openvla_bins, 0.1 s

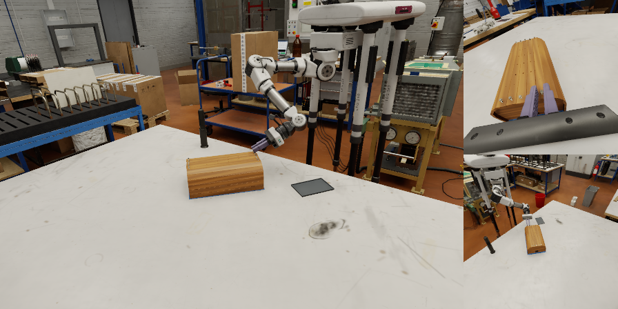R 103 -26 1292, -86 51 9, -15 -41 90, 12. Base. Camera 661, -5 -90 -42

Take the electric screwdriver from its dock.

129 125 127 128 128 128 49 128 128 128
